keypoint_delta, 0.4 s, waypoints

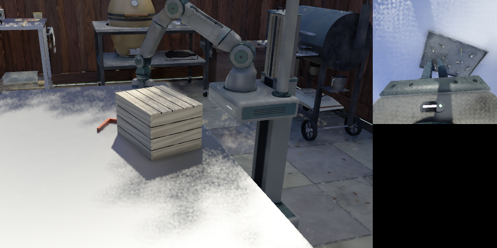R -221 647 1926, -1 100 0, 99 1 -14, 13. Base. Camera 662, 1 37 93, 100 -2 0

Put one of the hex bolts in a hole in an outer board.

R500501500513500498487500502
